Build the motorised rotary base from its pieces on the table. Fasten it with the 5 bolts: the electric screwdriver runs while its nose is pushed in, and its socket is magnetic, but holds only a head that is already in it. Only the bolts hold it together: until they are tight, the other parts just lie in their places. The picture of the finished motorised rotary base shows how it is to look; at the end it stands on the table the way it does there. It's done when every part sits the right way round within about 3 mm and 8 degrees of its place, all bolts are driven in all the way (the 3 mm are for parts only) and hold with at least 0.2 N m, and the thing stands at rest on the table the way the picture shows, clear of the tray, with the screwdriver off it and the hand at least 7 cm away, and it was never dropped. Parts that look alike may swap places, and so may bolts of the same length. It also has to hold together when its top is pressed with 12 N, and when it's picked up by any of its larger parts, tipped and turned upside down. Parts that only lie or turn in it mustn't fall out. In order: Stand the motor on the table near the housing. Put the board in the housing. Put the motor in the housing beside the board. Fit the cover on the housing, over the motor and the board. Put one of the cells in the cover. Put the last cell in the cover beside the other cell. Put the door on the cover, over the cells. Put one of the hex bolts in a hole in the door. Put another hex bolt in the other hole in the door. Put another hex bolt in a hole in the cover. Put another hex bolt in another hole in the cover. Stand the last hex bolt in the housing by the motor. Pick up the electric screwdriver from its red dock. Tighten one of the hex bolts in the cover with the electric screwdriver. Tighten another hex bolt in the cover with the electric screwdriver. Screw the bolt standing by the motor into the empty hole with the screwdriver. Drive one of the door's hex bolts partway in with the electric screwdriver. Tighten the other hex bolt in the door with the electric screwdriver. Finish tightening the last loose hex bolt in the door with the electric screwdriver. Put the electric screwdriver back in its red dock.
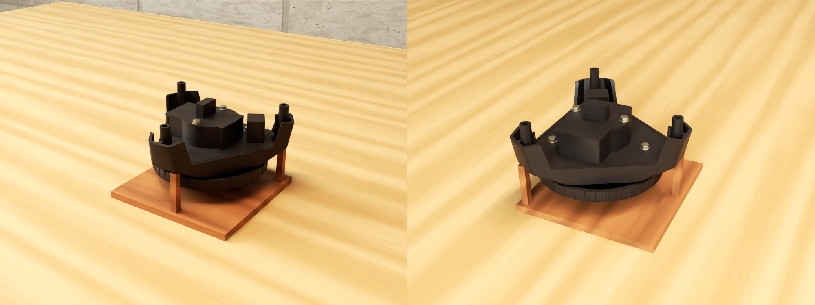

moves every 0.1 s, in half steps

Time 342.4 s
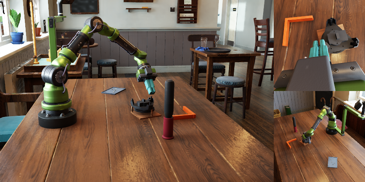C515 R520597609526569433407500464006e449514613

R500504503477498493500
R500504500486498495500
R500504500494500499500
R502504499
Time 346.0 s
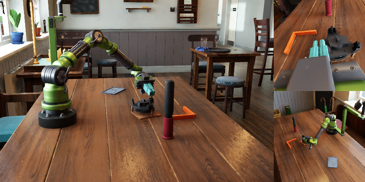C515 R520598610534533412407499463006e447531629

hold
hold
hold
hold
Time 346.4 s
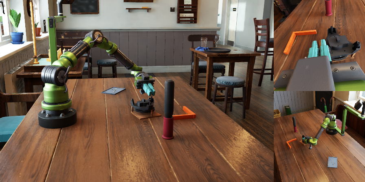C515 R520598610534533412407499463010e447531629

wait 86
R503502500
hold
hold
hold
R497500500
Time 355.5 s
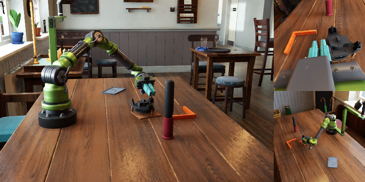C515 R520598610534533412407499463010e447531630

R496498498
R494498499
hold
R500500500
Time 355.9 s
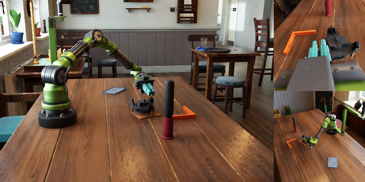C515 R519598610534533412407499463010e447530629

hold
R503500500
hold
hold
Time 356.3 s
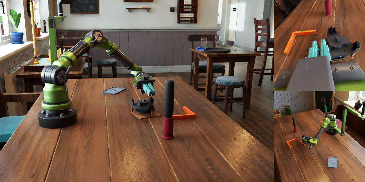C515 R519598610534533412407499463010e447531629

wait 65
R500498503
R499490506
R498486507507500502500
R498490507518500507500
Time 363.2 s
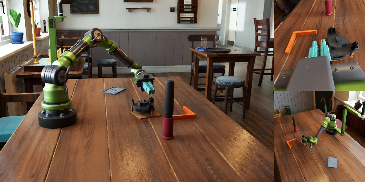C515 R519596611534537414407499463010e446529629

R498496504533500513500
R500500503547500519500
R501502502558502523500
R500502503562502525500
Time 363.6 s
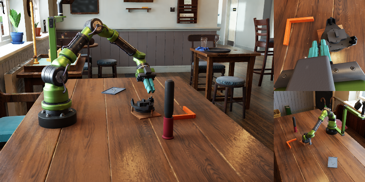C515 R519596612525571434407499464010e448516616

R501500504562496525505
R501498504559490525500
R500498503552476525500
R500500503545452526497
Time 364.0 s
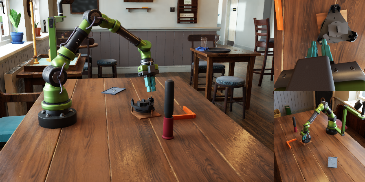C515 R519596613514595472413498450015e450505598

R500500503538436526500
R500500503532430528500
R501500502524424527507
R501500502512418519500
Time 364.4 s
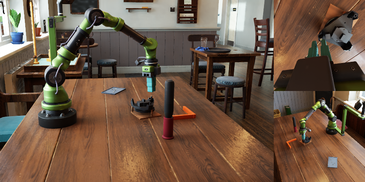C515 R519596613502600498453499412012e454504585

R500500503505412509500
R500500503502408503500
R501500502500408500500
R500500503500408500500
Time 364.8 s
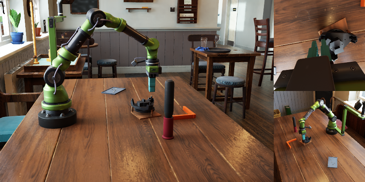C515 R519596613500600500520500402012e457505581

R498500501500408500500
R498500501500408500500e510504480
R500502503500406500500
R502502503500408500500
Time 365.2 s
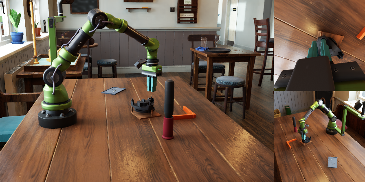C515 R519596614500600501579500439012e459506577

R500500503500414500500
R498500501500424500500
R498504501500440500500
R500504503500464500500
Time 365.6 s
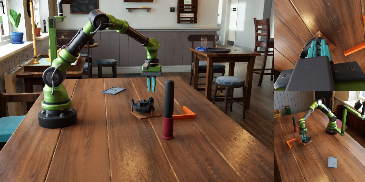C515 R520596614500600501599500486012e460507575

R500502503499482498500
R500502500
hold
hold
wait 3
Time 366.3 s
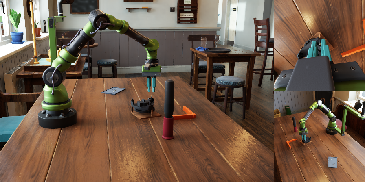C515 R520596615501600500600499491012e460507575

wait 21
R500504500
R502512499
R502518499
R500518497
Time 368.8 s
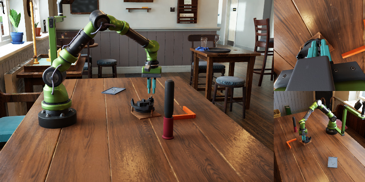C515 R520599614501600500600499491012e461508575

R500516497
R502512499
hold
hold
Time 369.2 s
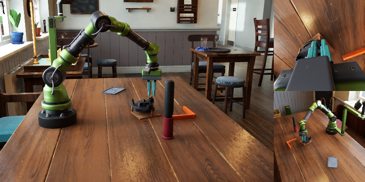C515 R520601614501600500600499491012e462508575

hold
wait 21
R500500500501500502488
hold
R500500500500500500500
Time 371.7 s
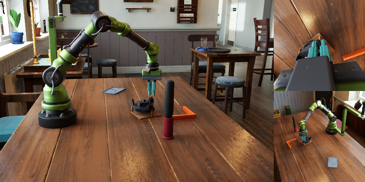C515 R520601614500600501600500491005e463509575

hold
hold
hold
hold
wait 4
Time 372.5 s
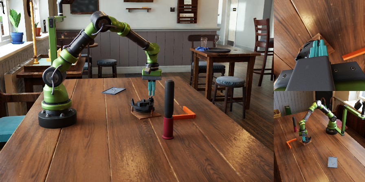C515 R520601614500600501600500491005e462508575

hold
hold
hold
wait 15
R500496500
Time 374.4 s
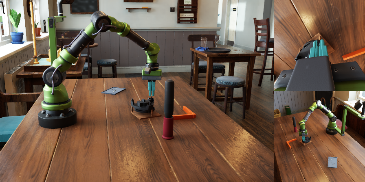C515 R520601614500600501600500491005e462508575

R500492500
R500488500
R500488500
R500490500
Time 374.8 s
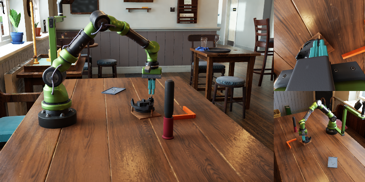C515 R520599614500600501600500491005e462508575

R500492500
hold
hold
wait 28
R499500498497500500500
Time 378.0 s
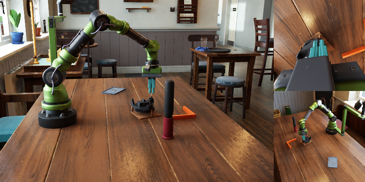C515 R520598614500600501600500491005e461507575

R494500495496500501500
R483500488488500501500
R470500480474500502500
R459502476465500504500
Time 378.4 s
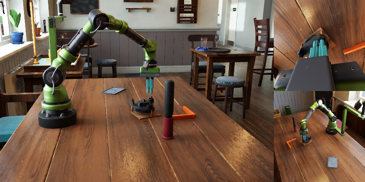C515 R516598611499599490600500491005e459506577

R458508474464500505500
R469512479471500502500
R483514488486500501500
R494512495496500501500
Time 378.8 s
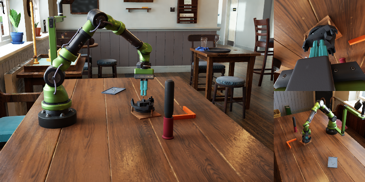C515 R509600607498595470600500491005e458506583

R497508500498500501500
hold
R500500500
hold
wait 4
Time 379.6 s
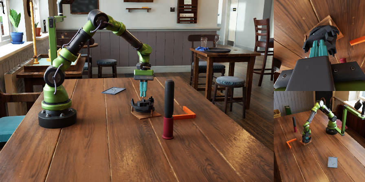C515 R509601607497595470600500491005e459506583

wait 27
R500502500
R502506499
R502510499
R500508500
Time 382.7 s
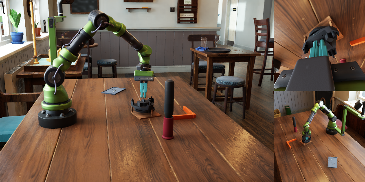C515 R509602607497595470600500491005e459507583

R501506502
R501502502504500499500
R501500502509500498500
R500498500512500499500
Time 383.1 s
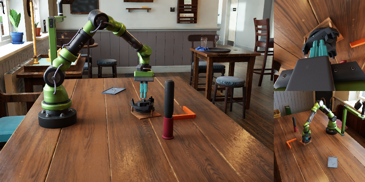C515 R509603607498596474600500491005e459506582

R498498501513500497500
R500498500514500499500
R500498500514500499500
R499498498516500498500
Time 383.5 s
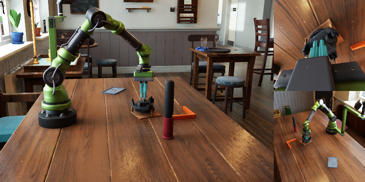C515 R509602607499599484600500491005e457504578

R499498498516500498500
R499500498514500499500
R499500498514500499500
R499498498514500499500
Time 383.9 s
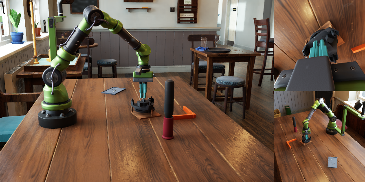C515 R509602607500600496600499491005e455503573

R500500500512500499500
R500504500
R500506500503500500500
R500506500e507504492
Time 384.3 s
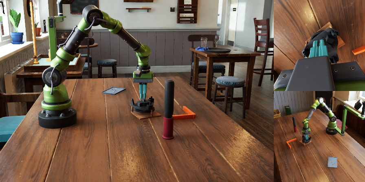C515 R509603607500600501600500490005e455502571

hold
hold
hold
R500502497
hold
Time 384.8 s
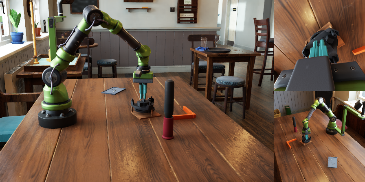C515 R509603607500600501600500490005e455502570

R500502500
R501502502
R501502504
R500502503
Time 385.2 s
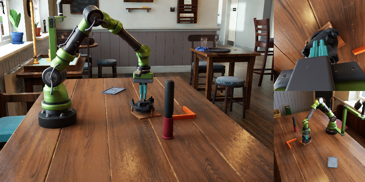C515 R509603607500600500600500490005e455503570

hold
R498502501
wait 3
R501502502
hold
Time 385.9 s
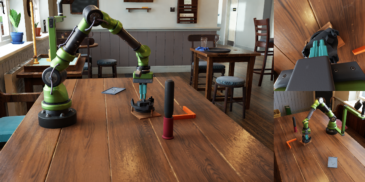C515 R509603607500600500600500490005e455502570

hold
hold
hold
hold
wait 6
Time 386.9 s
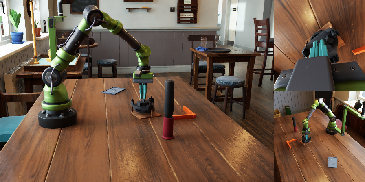C515 R509603607500600500600500490005e455503570

hold
hold
hold
hold
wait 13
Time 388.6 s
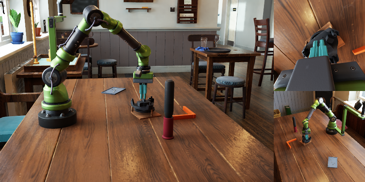C515 R509603607500600500600500490005e455503570

hold
hold
R501502502500500500514
R500502500500500500505
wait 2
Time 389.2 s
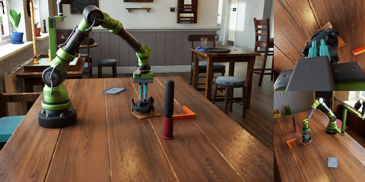C515 R509603607500600500600500490009e455503571

hold
hold
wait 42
R501498502
R500488503
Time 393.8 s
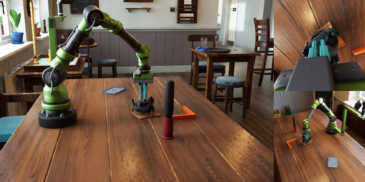C515 R509603607500600500600500490009e455503571

R498480504
R495474509500502500500
R487474523500512500500
R476478544500538500500
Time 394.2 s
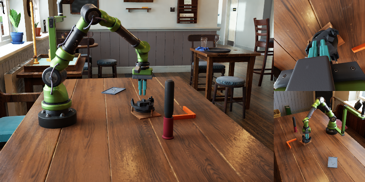C515 R508598609500600500599500486009e452501572

R469484562500562500500
R465488570500578500500
R462492575500586500500
R460498576500590500500
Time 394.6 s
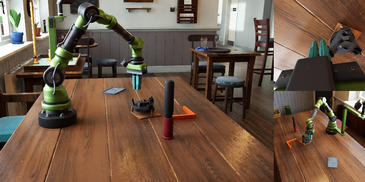C515 R500595624500600499577499436009e449499580

R460500576500592500505
R460500576502592499500
R460500576502590499500
R463500576501590502500
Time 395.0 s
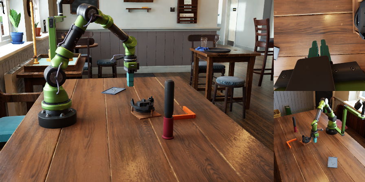C515 R491595641501600499519499402014e446500590

R463500576501590502497
R460500576500590500500
R459500574500592500500
R460498573502592499500
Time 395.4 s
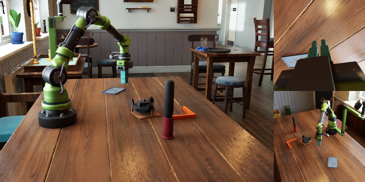C515 R482595658499600499452499412011e444503601

R462498575502590499500
R462500575500590500500e488522547
R462502575500590500500
R462506575502590499500
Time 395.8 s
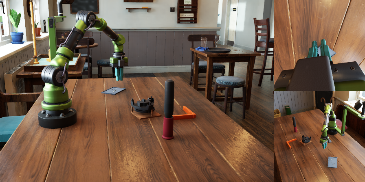C515 R473595675499600499407499463011e440507612

R462516575502590499500
R463534574500584500500e488542557
R466548567500572500500
R474558548502546499500e500544540
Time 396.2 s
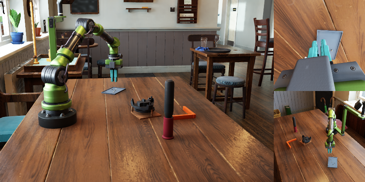C515 R465602691499600499403500524011e437517624

R485558529502522499500
R494544515
R498524507
R500510500
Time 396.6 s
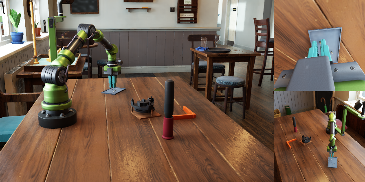C515 R463612695500600499406500534011e438522629

hold
hold
hold
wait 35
R500502500
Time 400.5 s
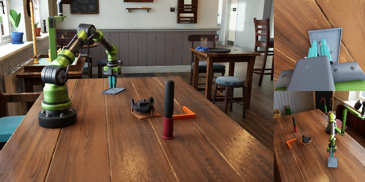C515 R463612695500600500406500534011e438522629

R501512502
R501522502500496500500
R501530502500494500500
R498532501
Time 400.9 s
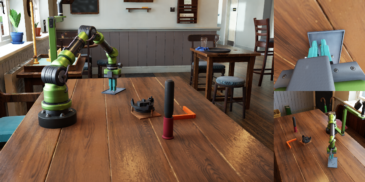C515 R463617695500600499405500531011e438524630

R498524501500498500500
R500516500
hold
hold
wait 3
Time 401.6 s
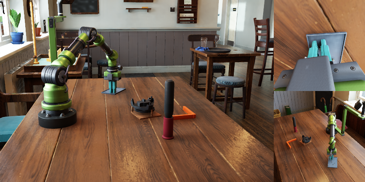C515 R463620695500600500405500530011e439526631

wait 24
R500500500500500500496
hold
hold
hold
hold
R500500500500500500497
